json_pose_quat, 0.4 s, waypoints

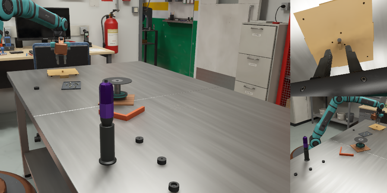R 600 626 81, 0 0 -100, 99 -17 0, 30. Base. Camera 155 -1115 398, 49 82 -29, 86 -51 2
{"arm": {"position": [0.600, 0.626, 0.081], "rotation": [0.001, 0.764, 0.645, 0.000], "gripper": 0.030}, "base": [0.000, 0.000, 0.000]}

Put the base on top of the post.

{"arm": {"position": [0.600, 0.618, 0.033], "gripper": 0.024}}
